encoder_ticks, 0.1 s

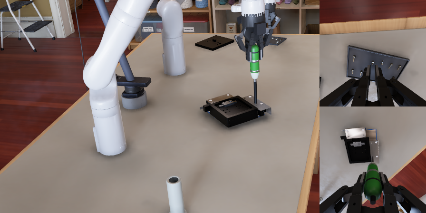R joints 20 35 -26 75 15 74 84, 490 -33 239, 0 0 -100, 77 64 0, 31. L joints -38 55 32 78 -33 63 -10, 395 760 40, -1 -12 -99, 100 -6 0, 10. Camera 810 -1582 851, -36 82 -44, 93 35 -12
2276,2443,1755,2898,2218,2889,3003,31,1616,2674,2409,2933,1677,2765,1939,10

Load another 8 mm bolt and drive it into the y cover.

2276,2445,1756,2899,2219,2886,3004,0,1616,2674,2409,2933,1677,2765,1939,10
